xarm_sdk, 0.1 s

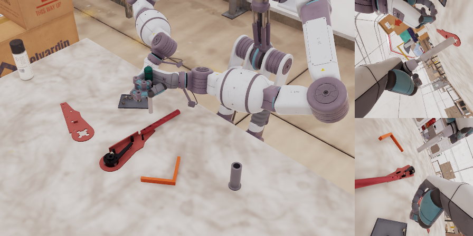R 490 -230 867, 22 -43 -88, 92 39 3, 0, tips 24 49 133, 28 68 136, 9 55 82. L 643 -46 1076, 99 -13 1, 13 99 -9, 0, tips 47 -77 128, 30 -51 80, 8 -50 80. Base. Camera 1337 900 1970, -52 -54 -66, -70 71 -3
right.set_servo_cartesian([489.8, -229.6, 867.3, 177.9, 28.7, 112.1])
right.set_gripper_position(0)
right.move_thumb(24.4, 49.5, 133.2)
right.move_index(28.2, 67.8, 135.6)
right.move_middle(8.7, 55.0, 81.6)
left.set_servo_cartesian([643.4, -46.1, 1076.5, -85.2, 84.6, -92.7])
left.set_gripper_position(0)
left.move_thumb(47.5, -77.3, 127.9)
left.move_index(30.2, -51.3, 79.8)
left.move_middle(7.8, -50.1, 80.4)
base.move(0.0, 0.0, 0.0)

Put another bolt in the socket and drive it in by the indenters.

right.set_servo_cartesian([499.9, -226.1, 876.0, 176.8, 33.3, 120.0])
right.move_thumb(27.4, 65.4, 124.2)
right.move_index(31.2, 51.8, 124.6)
right.move_middle(8.7, 55.0, 81.5)
left.set_servo_cartesian([643.3, -46.1, 1076.8, -89.1, 84.6, -96.7])
left.move_thumb(46.1, -79.5, 125.7)
left.move_index(31.4, -59.4, 73.8)
left.move_middle(7.8, -50.8, 79.7)
base.move(0.0, -0.1, 0.0)
